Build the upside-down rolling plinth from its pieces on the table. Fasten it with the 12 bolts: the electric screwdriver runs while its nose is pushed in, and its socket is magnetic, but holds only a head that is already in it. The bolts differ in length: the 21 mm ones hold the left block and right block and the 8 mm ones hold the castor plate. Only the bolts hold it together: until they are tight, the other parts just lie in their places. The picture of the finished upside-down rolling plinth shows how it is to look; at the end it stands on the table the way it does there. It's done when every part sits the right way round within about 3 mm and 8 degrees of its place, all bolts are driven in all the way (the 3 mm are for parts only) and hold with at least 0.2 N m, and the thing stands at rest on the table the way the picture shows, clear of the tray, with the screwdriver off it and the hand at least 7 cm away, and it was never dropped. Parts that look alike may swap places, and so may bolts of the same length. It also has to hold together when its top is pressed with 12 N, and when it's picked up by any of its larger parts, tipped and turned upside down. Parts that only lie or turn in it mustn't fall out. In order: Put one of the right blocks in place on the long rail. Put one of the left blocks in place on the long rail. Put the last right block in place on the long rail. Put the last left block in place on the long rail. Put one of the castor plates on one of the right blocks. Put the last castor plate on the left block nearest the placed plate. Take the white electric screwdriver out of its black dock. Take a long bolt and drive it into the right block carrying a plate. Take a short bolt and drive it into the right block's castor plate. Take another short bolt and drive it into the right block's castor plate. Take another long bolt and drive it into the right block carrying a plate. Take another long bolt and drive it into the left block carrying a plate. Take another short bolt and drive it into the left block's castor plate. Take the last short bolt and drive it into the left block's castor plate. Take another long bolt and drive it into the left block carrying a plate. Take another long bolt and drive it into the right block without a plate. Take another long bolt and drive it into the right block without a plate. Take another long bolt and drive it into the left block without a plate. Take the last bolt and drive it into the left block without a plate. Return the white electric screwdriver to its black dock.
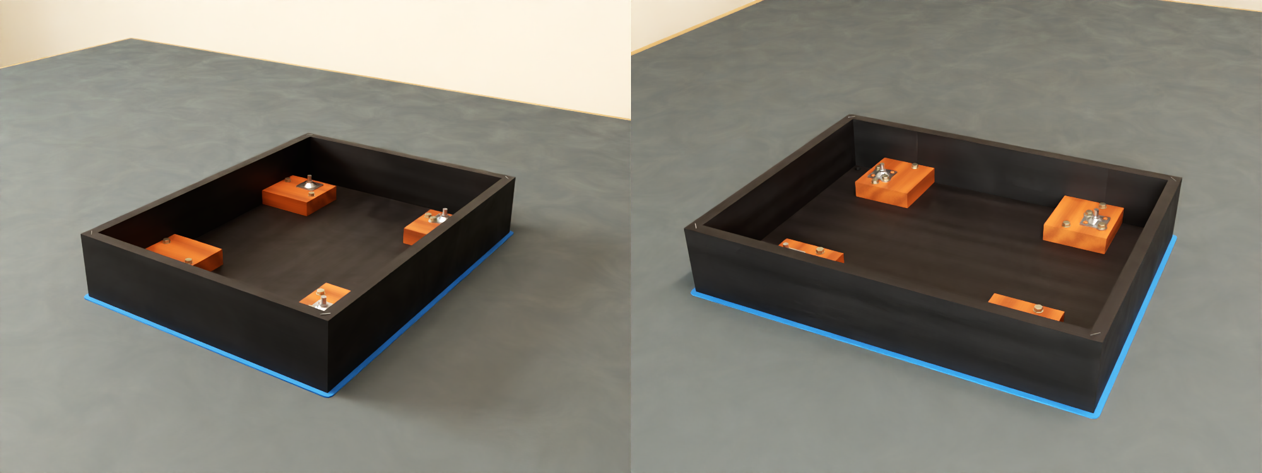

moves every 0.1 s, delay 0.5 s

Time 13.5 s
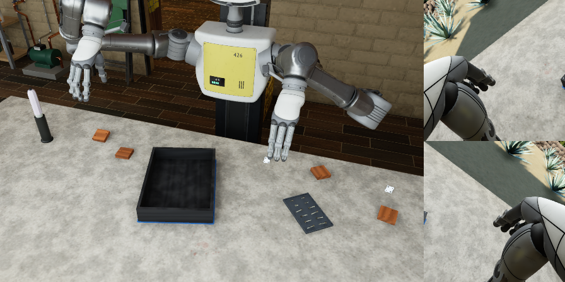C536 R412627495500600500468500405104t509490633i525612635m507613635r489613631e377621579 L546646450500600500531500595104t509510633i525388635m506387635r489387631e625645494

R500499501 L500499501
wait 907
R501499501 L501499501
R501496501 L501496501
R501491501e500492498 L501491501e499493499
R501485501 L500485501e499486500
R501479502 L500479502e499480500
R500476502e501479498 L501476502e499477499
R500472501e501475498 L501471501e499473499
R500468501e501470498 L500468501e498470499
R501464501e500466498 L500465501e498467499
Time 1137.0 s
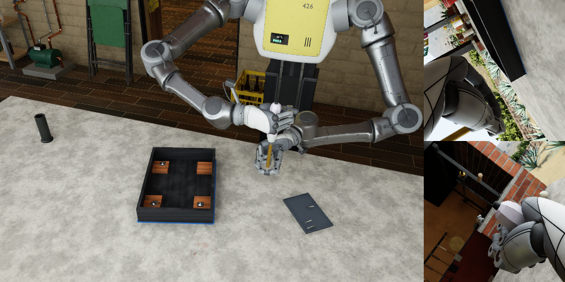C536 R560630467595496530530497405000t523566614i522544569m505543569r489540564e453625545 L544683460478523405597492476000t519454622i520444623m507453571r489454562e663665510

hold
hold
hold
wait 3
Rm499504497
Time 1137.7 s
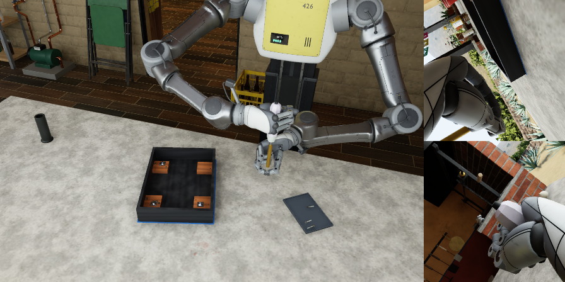C536 R560630467595496530530497405000t523566614i522545569m506544569r489540564e453625545 L544683460478523405597492476000t519454622i520444623m507453571r489454562e663665510

hold
hold
hold
Rm500503496
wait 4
Rm501503497
hold
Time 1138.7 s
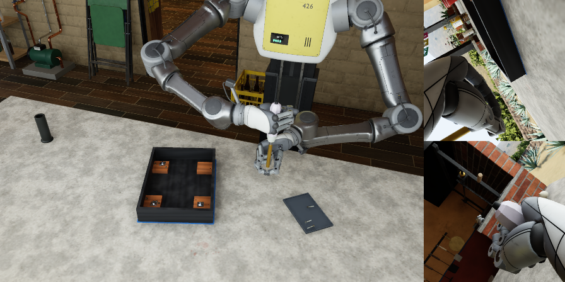C536 R560630467595496530530497405000t523566614i522545569m505543569r489540564e453625545 L544683460478523405597492476000t519454622i520444623m507453571r489454562e663665510

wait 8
Rm500504497
hold
hold
Rm499503496
hold
hold
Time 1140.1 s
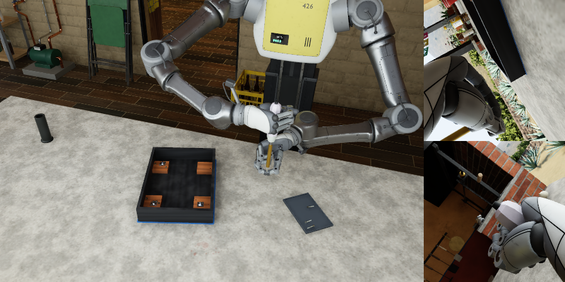C536 R560630467595496530530497405000t523566614i522545569m506544569r489540564e453625545 L544683460478523405597492476000t519454622i520444623m507453571r489454562e663665510

Rr500507494
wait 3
Rm501504497
hold
hold
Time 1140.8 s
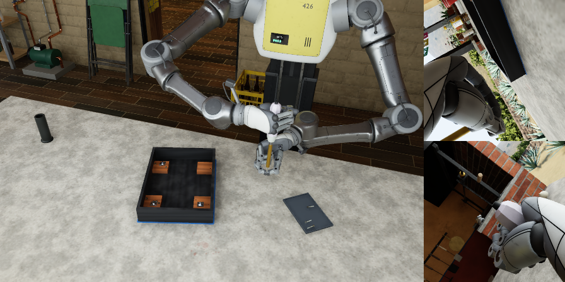C536 R560630467595496530530497405000t523566614i522545569m506544569r490540564e453625545 L544683460478523405597492476000t519454622i520444623m507453571r489454562e663665510

hold
Rr499507493
hold
hold
hold
hold
Rm499503496
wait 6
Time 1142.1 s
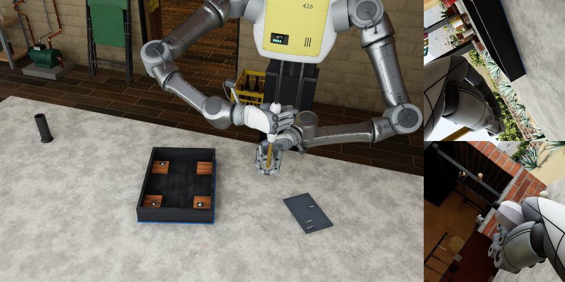C536 R560630467595496530530497405000t523566614i522545569m505543569r489540564e453625545 L544683460478523405597492476000t519454622i520444623m507453571r489454562e663665510

Rm501503496
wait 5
Rm500504497
hold
hold
hold
hold
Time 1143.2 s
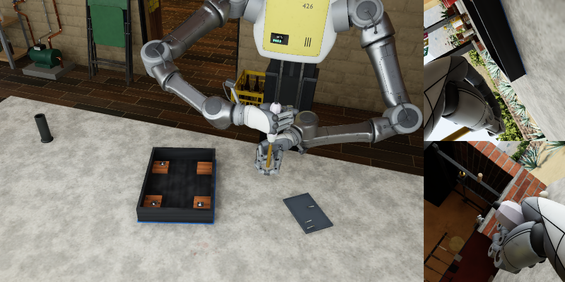C536 R560630467595496530530497405000t523566614i522545569m506543569r489540564e453625545 L544683460478523405597492476000t519454622i520444623m507453571r489454562e663665510

hold
hold
hold
hold
hold
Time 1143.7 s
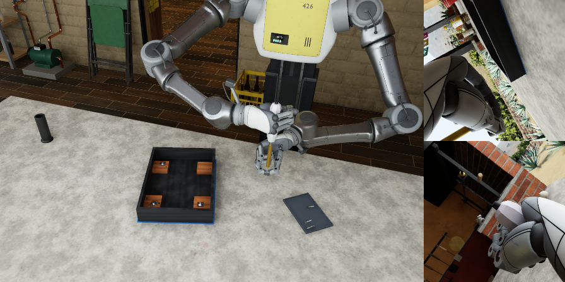C536 R560630467595496530530497405000t523566614i522545569m506544569r489540564e453625545 L544683460478523405597492476000t519454622i520444623m507453571r489454562e663665510

Rm499503496
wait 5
Rm500503497
hold
Rm501503497
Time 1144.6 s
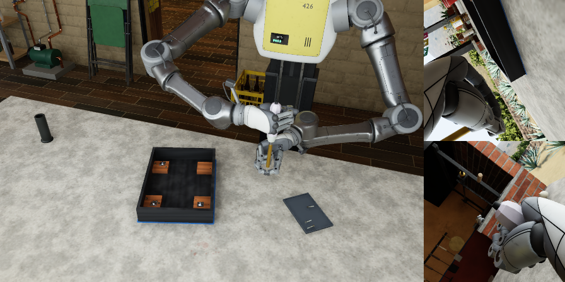C536 R560630467595496530530497405000t523566614i522545569m505543569r489540564e453625545 L544683460478523405597492476000t519454622i520444623m507453571r489454562e663665510

Lt501495498i501505498r500500501
L502498507t501487494i502512493m500500501
Ri501506494 L504497513t503478488i504520486
L505496517t503474485i504524483m500499499r500500499
L504497516t503477487i504521485m500499498
R493501499500501501500 L503498512t503475485i505523483m500499498r500499498
R484504497500503501500 Lt503474485m500500498
R472508494499505500500 Lt503474485
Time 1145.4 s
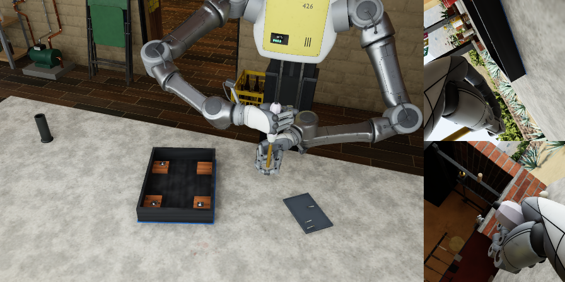C536 R560630467595496530530497405000t523566614i522545569m506544569r489540564e453625545 L544683461478523405597492476000t519454622i521444623m507453571r489454563e664665511

R463512491499506500500 Lt503474485r500500499
R457514489500507500500 Lt503474485
R454514489500508500500 Lt503474485
R452514489500509500500 Lt503474485
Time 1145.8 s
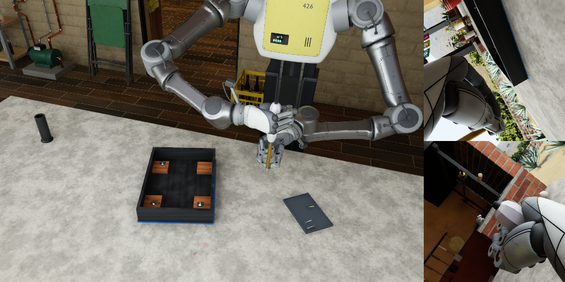C536 R558630466596496529529498404000t523566614i522545569m506544569r489540564e452625546 L546682467478523405597492476000t519453621i520446622m507452569r489454562e666666513

R453514490499508500500 Lt503474485
R454514489499508500500m499504497 Lt503474485m500499499
R457515489500508500500 Lt503474485
R469519492500506501500 Lt503474485
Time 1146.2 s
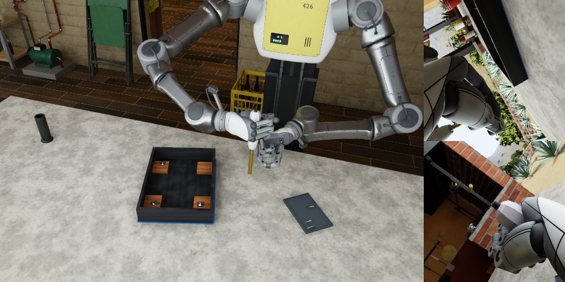C536 R544635462598495521521497402000t523566614i522545569m506544569r489540564e449627551 L546682467478523405597492476000t519453621i520446622m507452568r489454561e666666513

R484524496500504501500 Lt503474485
R497524499 Lt503474485
R503520500 Lt503474485
R504512501 Lt503474485
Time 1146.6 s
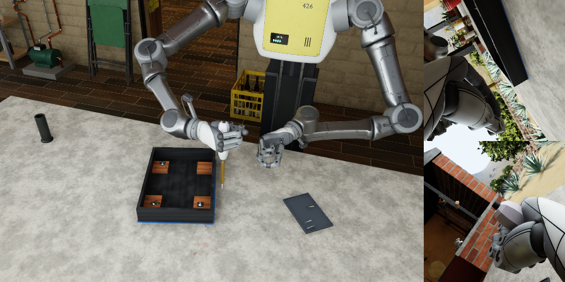C536 R524642457599495509509496400000t523566614i522545569m506544569r489540564e446628557 L546682467478523405597492476000t519453621i520446622m507452568r489454560e666666513

Rm501503496 Lt503474485
Lt503474485
Lt503474485
Lt503474485
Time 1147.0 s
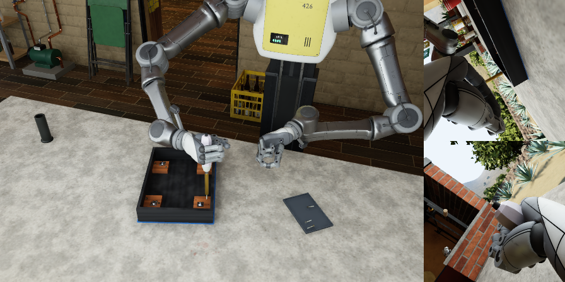C536 R515653454600495503502497400000t523566614i522545569m505544569r489540564e448634558 L545682467478523405597491476000t519453621i520446622m507451567r489454560e666666513

Lt503474485
Lt503474485
Lt503474485
Lt503474485
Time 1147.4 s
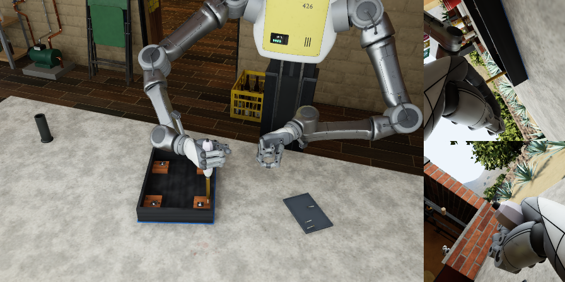C536 R515655454600495503502497400000t523566614i522545569m506544569r489540564e449634558 L545682467478522405597492476000t519453621i520446622m507451567r489454560e665666513

Lt503474485
Lt503474485
Lt503474485
Lt503474485
Ri500506494m499503497 Lt503474485
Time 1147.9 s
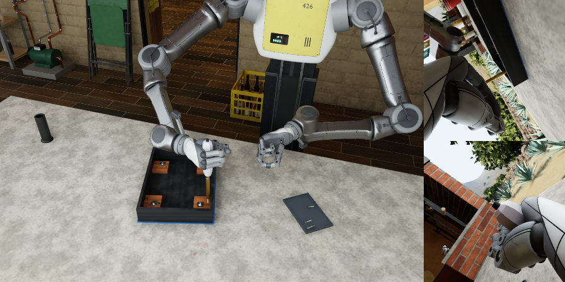C536 R515655454600495503502497400000t523566614i522545569m506543569r489540564e449634558 L546682467478523405597492476000t519453621i520446622m507451567r489454560e665666513

Lt503474485
Lt503474485
Lt503474485
Lt503474485
Lt503474485
Rm501503497 Lt503474485
Lt503474485
Lt503474485
Lt503474485
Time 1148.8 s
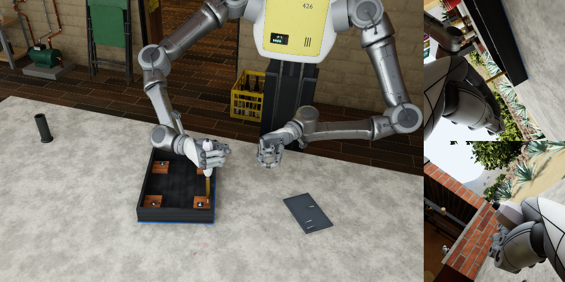C536 R515655454600495503502497400000t523566614i522545569m505544569r489540564e449634558 L546682467478523405597492476000t519453621i520446622m507451567r489454560e665666513

Lt503474485
Lt503474485
Lt503474485
Lt503474485
Ri501506494 Lt503474485
Lt503474485
Lt503474485
Lt503474485
Rm499503497 Lt503474485
Lt503474485
Lt503474485
Lt503474485
R501499500 Lt503474485
R502500499 Lt503474485
R503500499m501503496 Lt503474485
Lt503474485
R501499501 Lt503474485
Lt503474485
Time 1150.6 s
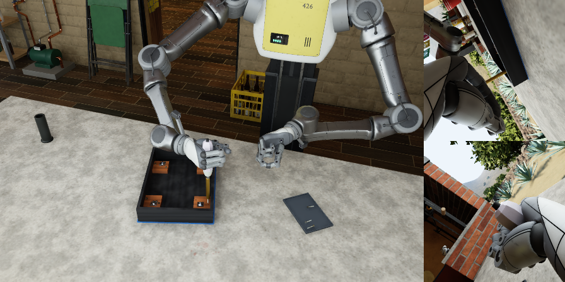C536 R515655454600495502502497400000t523566614i522545569m505544569r489540564e449634558 L546682467478523405597492476000t519453621i520446622m507451567r489454560e665666513

Lt503474485
Lt503474485
Lt503474485
Rm500504497 Lt503474485
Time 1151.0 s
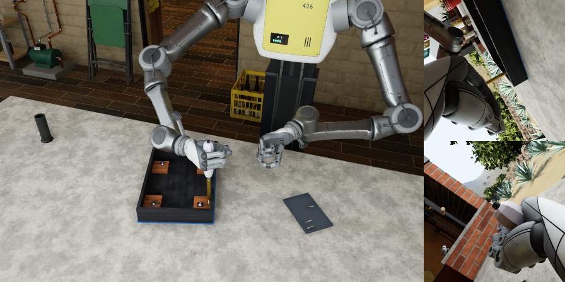C536 R516656453600495503502497400000t523566614i522545569m506543569r489540564e449635557 L546682467478523405597492476000t519453621i520446622m507451567r489454560e665666513

Lt503474485
Lt503474485
Lt503474485
Lt503474485
Lt503474485
Lt503474485
Lt503474485
Lt503474485
Lt503474485
Lt503474485
Rm499503496 Lt503474485
Ri501506493 Lt503474485
Lt503474485
Lt503474485
Lt503474485
Rm500503497 Lt503474485
Lt503474485
Rm501503497 Lt503474485
Lt503474485
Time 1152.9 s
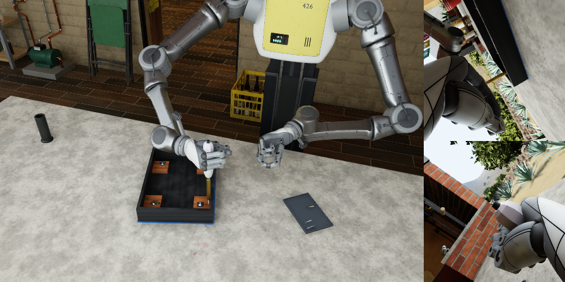C536 R516656453600495503502497400000t523566614i522544569m506543569r489540564e449635557 L546682467478523405597492476000t519453621i520446622m507451567r489454560e665666513

Lt503474485
Lt503474485
Lt503474485
Lt503474485
Lt503474485
Lt503474485
Lt503474485
Ri501507494 Lt503474485
Lt503474485
R501499501 Lt503474485
R500500501 Lt503474485
R500501501m499503497 Lt503474485
R501501501 Lt503474485
R502501501 Lt503474485
Ri500506494 Lt503474485
Lt503474485
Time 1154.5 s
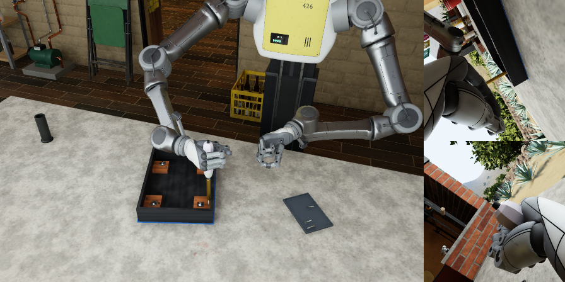C536 R516656453600495502502497400000t523566614i522545569m506544569r489540564e449635557 L546682467478523405597492476000t519453621i520446622m507451567r489454560e665666513

Lt503474485
Rm500503497 Lt503474485
R500501501 Lt503474485
Lt503474485
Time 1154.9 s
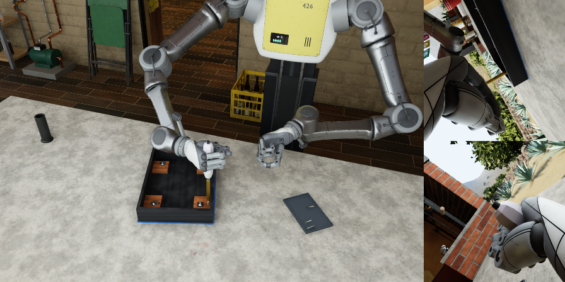C536 R516657453600495503502496400000t523566614i522545569m505544569r489540564e450635557 L546682467478522405597492476000t519453621i520446622m507451567r489454560e665666513

Rm501503497 Lt503474485
Lt503474485
Lt503474485
Lt503474485
Lt503474485
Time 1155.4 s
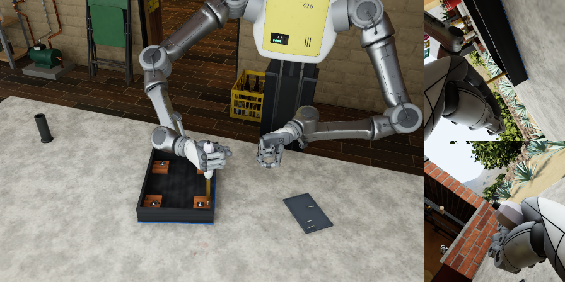C536 R516657453600496503502497400000t523566614i522545569m505544569r489540564e450635557 L546682467478522405597492476000t519453621i520446622m507451567r489454560e665666513

Lt503474485
Lt503474485
Lt503474485
Ri501506493 Lt503474485
Rm499503497 Lt503474485
Lt503474485
Lt503474485
Lt503474485
Lt503474485
Lt503474485
Lt503474485
Lt503474485
Lt503474485
Rm501503496 Lt503474485
Lt503474485
Lt503474485
Lt503474485
Lt503474485
Lt503474485
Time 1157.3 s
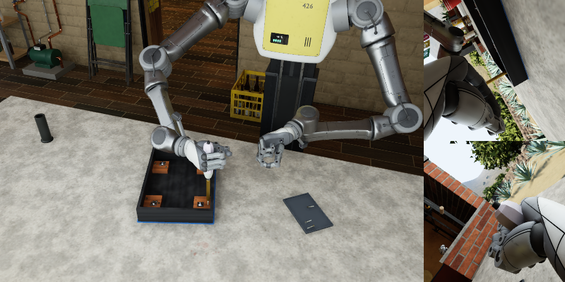C536 R516657453600496502502497400000t523566614i522545569m506543569r489540564e450635557 L546682467478522405597492476000t519453621i520446622m507451567r489454560e665666513

Lt503474485
Rm499504497 Lt503474485
Lt503474485
Lt503474485
Ri501507494 Lt503474485
Lt503474485
R500500501 Lt503474485
R500497501 Lt503474485
R500495501 Lt503474485
R501495501 Lt503474485
Rm501503496 Lt503474485
Lt503474485
R501500501i500506494 Lt503474485
R501501501 Lt503474485
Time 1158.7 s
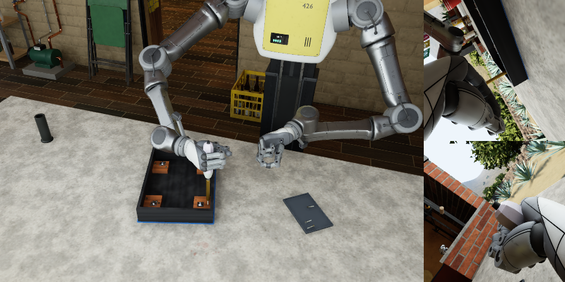C536 R516656453600495502502497400000t523566614i522545569m505544569r489540564e449635557 L545682467478523405597492476000t519453621i520446622m507451567r489454560e665666513

R501502501 Lt503474485
R501501502 Lt503474485
R501501502 Lt503474485
Rm500503497 Lt503474485
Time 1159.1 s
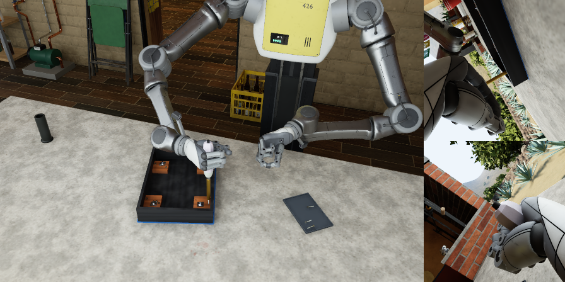C536 R516656453600495502502497400000t523566614i522545569m506544569r489540564e449635557 L546682467478522405597492476000t519453621i520446622m507451567r489454560e665666513

R501499501 Lt503474485
Lt503474485
Lt503474485
Lt503474485
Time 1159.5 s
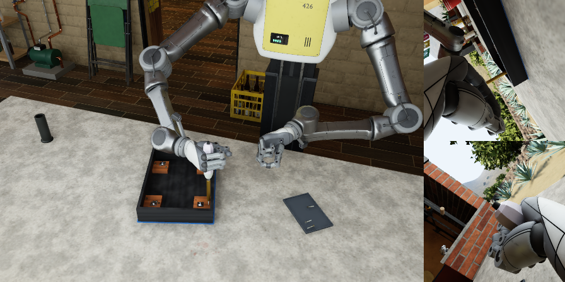C536 R516657453600495502502497400000t523566614i522545569m506544569r489540564e450635557 L546682467478523405597492476000t519453621i520446622m507451567r489454560e666666513

Lt503474485
Ri501506493m499503497 Lt503474485
Lt503474485
Lt503474485
Lt503474485
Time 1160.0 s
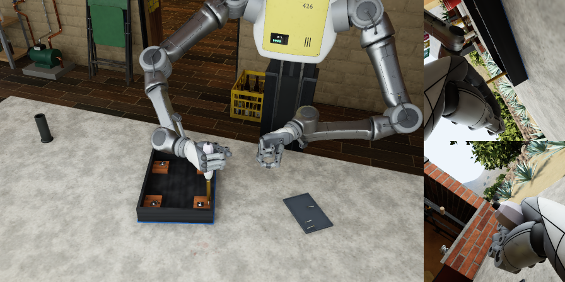C536 R516657453600495503502497400000t523566614i522545569m506544569r489540564e450635557 L546682467478523405597492476000t519453621i520446622m507451567r489454560e666666513

Lt503474485
Lt503474485
Rm501503497 Lt503474485
Lt503474485
Lt503474485
Lt503474485
Lt503474485
Lt503474485
Lt503474485
Lt503474485
Lt503474485
Lt503474485
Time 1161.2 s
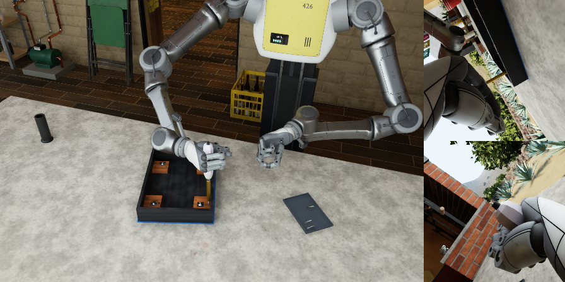C536 R516657453600495503502497400000t523566614i522545569m506544569r489540564e450635557 L546682467478523405597492476000t519453621i520446622m507451567r489454560e665666513

Ri501506494r499507493 Lt503474485
Lt503474485
Rm499503497 Lt503474485
Lt503474485
Lt503474485
Lt503474485
Lt503474485
Lt503474485
Rm501503496 Lt503474485
Lt503474485
Lt503474485
Lt503474485
Lt503474485
Rm500503497 Lt503474485
Lt503474485
Lt503474485
Lt503474485
Lt503474485
Lt503474485
Lt503474485
Lt503474485
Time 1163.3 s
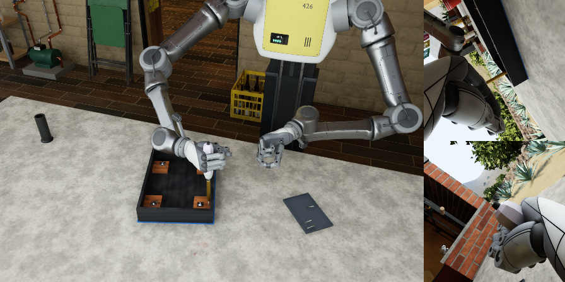C536 R516657453600495503502497400000t523566614i522544569m506543569r489540564e450635557 L546682467478523405597492476000t519453621i520446622m507451567r489454560e665666513

Lt503474485
Rm500504497 Lt503474485
Lt503474485
Rr500507494 Lt503474485
Lt503474485
Ri500507494 Lt503474485
Lt503474485
Lt503474485
Lt503474485
Lt503474485
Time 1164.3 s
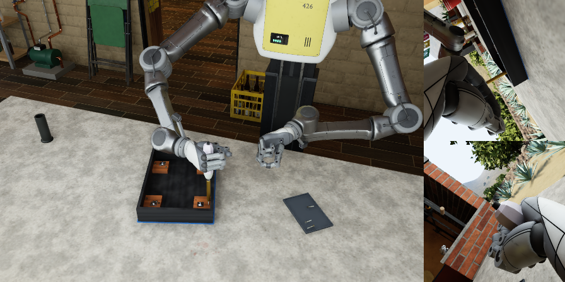C536 R516657453600495503502497400000t523566614i522545569m506544569r490540564e450635557 L546682467478523405597492476000t519453621i520446622m507451567r489454560e665666513

Rr499507493 Lt503474485
Rm499503496 Lt503474485
Lt503474485
Lt503474485
Lt503474485
Ri501506493 Lt503474485
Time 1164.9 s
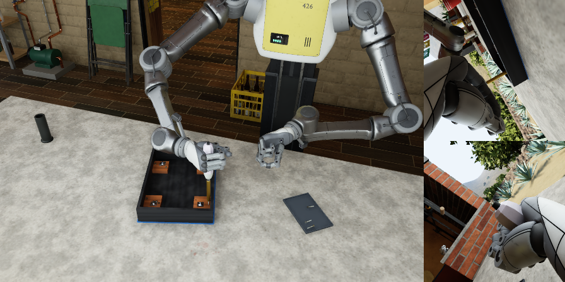C536 R516657453600495503502497400000t523566614i522545569m506544569r489540564e450635557 L546682467478523405597492476000t519453621i520446622m507451567r489454560e665666513

Rm501503497 Lt503474485
Lt503474485
Lt503474485
Lt503474485
Ri501506494 Lt503474485
Lt503474485
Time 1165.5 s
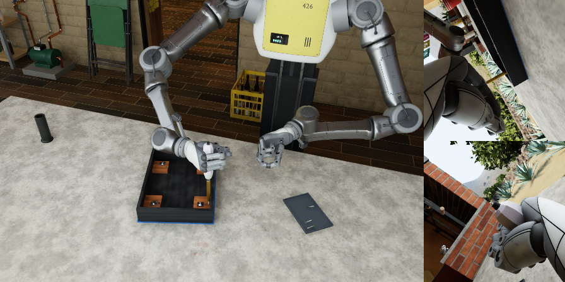C536 R516657453600495503502497400000t523566614i522545569m505544569r489540564e450635557 L546682467478523405597492476000t519453621i520446622m507451567r489454560e665666513

Lt503474485
Lt503474485
Lt503474485
Lt503474485
Lt503474485
Lt503474485
Lt503474485
Rr500507493 Lt503474485
Lt503474485
Lt503474485
Lt503474485
Lt503474485
Lt503474485
Rm499503496 Lt503474485
Lt503474485
Lt503474485
Rm500503497r499507493 Lt503474485
Lt503474485
Lt503474485
Lt503474485
Lt503474485
Lt503474485
Lt503474485
Rm501503497 Lt503474485
Lt503474485
Lt503474485
